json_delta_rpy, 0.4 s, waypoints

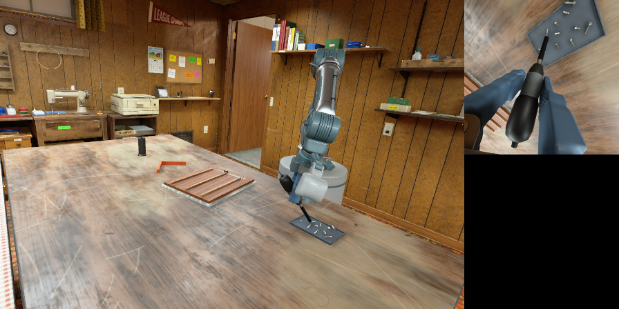R 528 256 861, -6 -25 -97, 73 65 -21, 31. Base. Camera 1193 682 1213, -64 -71 -28, -75 66 7

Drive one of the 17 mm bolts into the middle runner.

{"arm": {"position": {"x": 5.6, "y": 21.6, "z": 0.0}, "rotation": {"roll": 0.0, "pitch": -0.4, "yaw": 13.7}, "grip": 0.24}}
